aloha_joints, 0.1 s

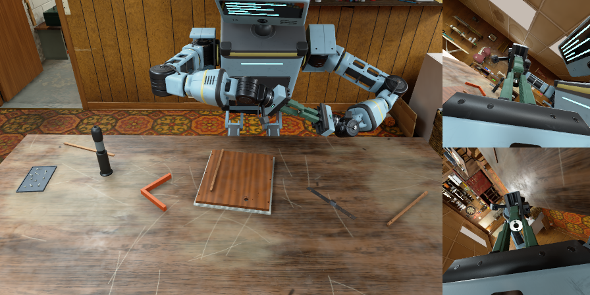R joints 121 25 -88 101 -49 38 70, 450 106 1015, -19 88 -44, -35 -48 -80, 25. L joints 78 63 -73 118 32 42 -117, 446 127 1005, 19 -88 44, -91 1 41, 14. Torso joints 360. Base. Camera 1527 -140 1587, -83 -2 -56, -2 100 0
[1.362, 1.106, -1.266, 2.059, 0.556, 0.740, -2.043, 0.12, 2.120, 0.441, -1.544, 1.768, -0.848, 0.661, 1.230, 0.23, 0.360, 0.000, 0.000, 0.000]

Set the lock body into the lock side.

[1.362, 1.106, -1.265, 2.059, 0.557, 0.741, -2.044, 0.25, 2.120, 0.441, -1.544, 1.768, -0.848, 0.662, 1.231, 0.00, 0.360, 0.000, 0.000, 0.000]
